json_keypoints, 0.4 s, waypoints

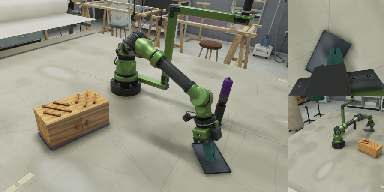R 272 553 796, 8 36 -93, 97 -23 0, 2. Camera 879 607 1348, -75 -42 -51, -52 85 6
{"arm": {"points": [262.2, 509.4, 907.7, 261.6, 555.6, 796.4, 283.0, 550.5, 796.4]}}

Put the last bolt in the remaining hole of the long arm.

{"arm": {"points": [227.7, 506.3, 909.0, 249.8, 547.3, 797.7, 267.4, 530.5, 797.7]}}
